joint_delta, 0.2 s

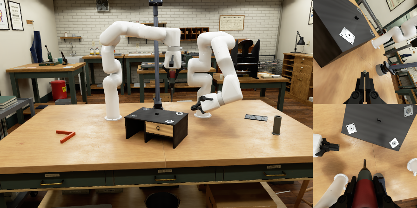R joints 72 -3 -7 101 -1 83 77, 262 81 339, 0 -3 -100, -21 -98 3, 36. L joints 15 7 -29 140 51 91 -99, 348 209 154, -33 -86 -39, -64 -9 76, 2. Camera 1756 -84 585, -96 4 -27, 5 100 -1

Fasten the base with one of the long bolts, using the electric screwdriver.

R500500500498500502500464 L508499528541545499324498
